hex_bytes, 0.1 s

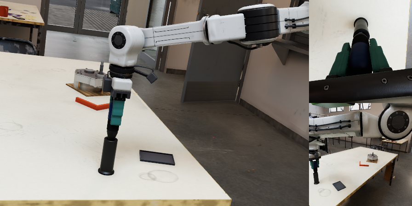R -49 387 1155, 1 100 -1, 26 -1 -97, 34. Base. Camera 553, 5 27 96, 99 -17 0

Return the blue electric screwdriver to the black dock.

7FD801815800800800FFE800800800
